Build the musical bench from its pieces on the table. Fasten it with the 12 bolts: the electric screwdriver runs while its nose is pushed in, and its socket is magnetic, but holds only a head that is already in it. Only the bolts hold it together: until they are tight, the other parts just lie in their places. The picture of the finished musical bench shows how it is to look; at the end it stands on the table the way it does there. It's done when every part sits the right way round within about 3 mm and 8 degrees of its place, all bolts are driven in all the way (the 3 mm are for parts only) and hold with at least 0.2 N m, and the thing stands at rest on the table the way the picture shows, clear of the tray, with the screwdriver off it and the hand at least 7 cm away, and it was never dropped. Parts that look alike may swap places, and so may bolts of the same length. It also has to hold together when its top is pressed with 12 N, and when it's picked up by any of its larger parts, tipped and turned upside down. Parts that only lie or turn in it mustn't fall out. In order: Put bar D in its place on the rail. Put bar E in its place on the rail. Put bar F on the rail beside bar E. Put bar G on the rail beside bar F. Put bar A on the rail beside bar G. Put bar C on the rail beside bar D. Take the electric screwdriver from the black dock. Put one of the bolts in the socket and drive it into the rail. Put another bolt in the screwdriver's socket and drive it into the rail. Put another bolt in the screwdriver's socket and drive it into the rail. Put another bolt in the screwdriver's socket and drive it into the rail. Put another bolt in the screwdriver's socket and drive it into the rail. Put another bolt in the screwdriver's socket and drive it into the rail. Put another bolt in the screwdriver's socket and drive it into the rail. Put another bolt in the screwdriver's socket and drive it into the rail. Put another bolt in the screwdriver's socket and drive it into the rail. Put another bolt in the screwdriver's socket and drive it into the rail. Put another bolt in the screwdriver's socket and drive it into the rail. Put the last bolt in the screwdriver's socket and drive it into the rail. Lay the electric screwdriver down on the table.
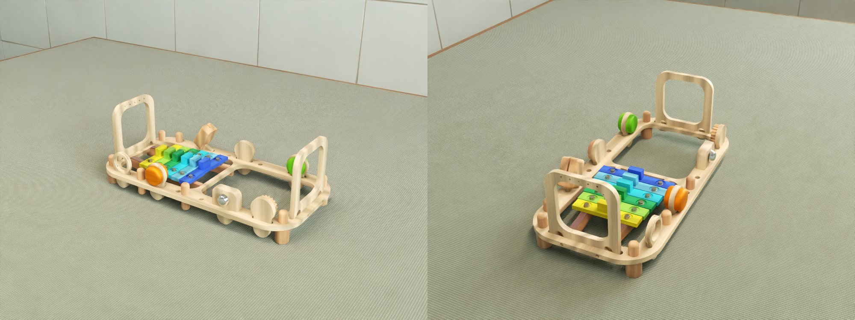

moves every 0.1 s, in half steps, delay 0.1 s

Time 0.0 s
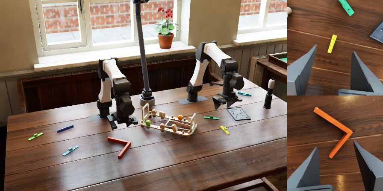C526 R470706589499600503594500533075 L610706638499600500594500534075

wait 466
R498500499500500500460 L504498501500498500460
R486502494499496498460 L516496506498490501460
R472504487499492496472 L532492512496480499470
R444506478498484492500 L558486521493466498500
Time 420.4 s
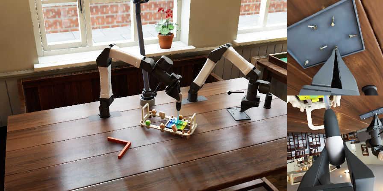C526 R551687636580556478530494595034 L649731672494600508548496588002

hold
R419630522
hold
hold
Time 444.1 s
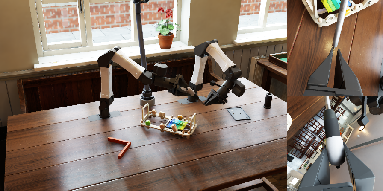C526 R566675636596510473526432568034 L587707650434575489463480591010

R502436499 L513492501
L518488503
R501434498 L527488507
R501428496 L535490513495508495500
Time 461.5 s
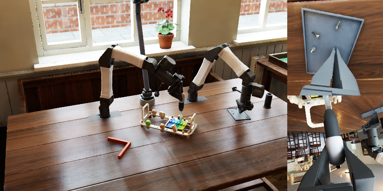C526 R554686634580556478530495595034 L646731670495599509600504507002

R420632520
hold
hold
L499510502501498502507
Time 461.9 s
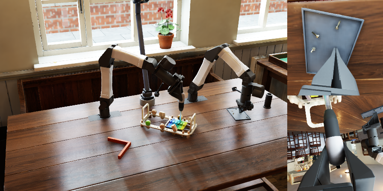C526 R554687634580556478530495595034 L647731670495599509600504508002

hold
R421632522
hold
R420632520
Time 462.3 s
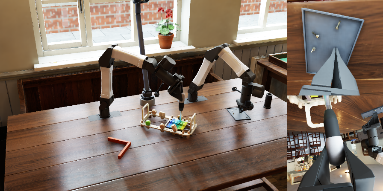C526 R554687634580556478530495595034 L646731670495599509600504508002

hold
R419634521
hold
hold
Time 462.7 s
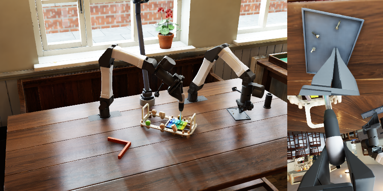C526 R554687634580555478530495595034 L646731670495599509600504508002

R420632520
hold
R422632524
hold
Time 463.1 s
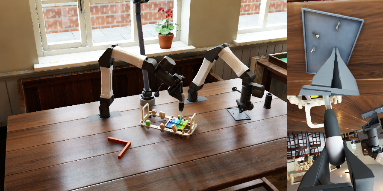C526 R554687634580555478530495595034 L646731670495599509600504508002

hold
hold
hold
R421634522
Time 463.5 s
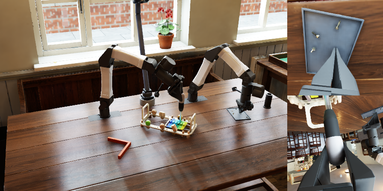C526 R554687634580556478530495595034 L646731670495599509600504508002

hold
hold
R420632520
hold
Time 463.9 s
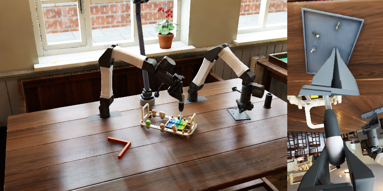C526 R554687634580555478530495595034 L646731670495599509600504508002

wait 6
R422628519 L499508502
R428618518514502552500 L499498502500500500500
R437604520513502546500 L501492502
R447586519511502539500 L501492504500498500500
R458568514509502531500
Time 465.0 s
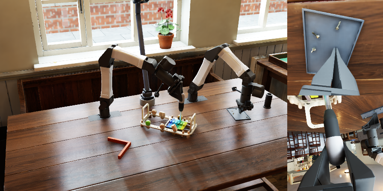C526 R554687634580555478530495595034 L646731671494599510600505508002

R470548510506502523500
R481532507504502515500
R487516506500500508500
R491506511495500504500
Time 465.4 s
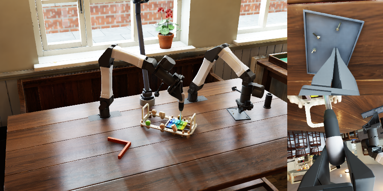C526 R554686634581555477531495595034 L646731671494599510600505508002

R491504521486500502500
R492502531480498501500
R493502535475498501500
R494502537475500499500
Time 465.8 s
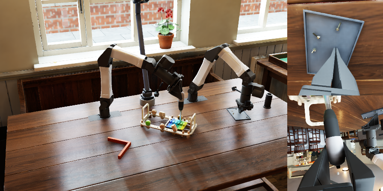C526 R554686639581551472530505595034 L646731670494599510600505508002

R494504539472500497500
R494506539472500497500
R496506538472500495500
R498506538472500495500
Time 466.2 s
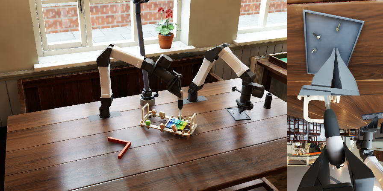C526 R554687645582544463531520593034 L646731671494599510600505508002

R496508538472500495500
R498508538471502493500 L501488496498502499500
R498500532475502492500 L490476486494506502500
R503486524482502488500 L477464475491514507500
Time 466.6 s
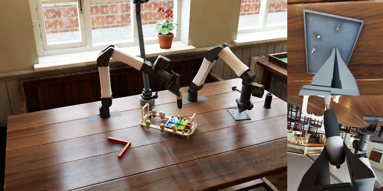C526 R553689650582537456532533589034 L646730670494599509600505507002

R506466515490502486500 L455456458487524514500
R510452507495504483500 L433456446484534523500
R510448506 L409464440479542531500
R509440504 L388474440479548535500
